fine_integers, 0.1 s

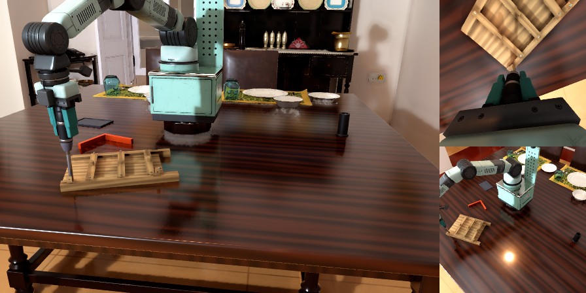R 612 -178 161, -10 3 -99, 28 96 0, 31. Camera 1436 313 429, -94 -12 -33, -13 99 1
61204,-17773,16088,-4257,-30058,-211,3134

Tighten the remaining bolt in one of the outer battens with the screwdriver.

60883,-18681,15868,-4205,-30100,-1367,17
